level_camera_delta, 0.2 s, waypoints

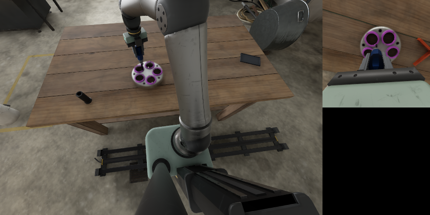R -131 456 552, 0 100 0, 89 0 46, 33. Base. Camera 630, 0 91 40, 100 0 0

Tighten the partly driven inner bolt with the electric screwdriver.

R500507500500500499490 B500500500
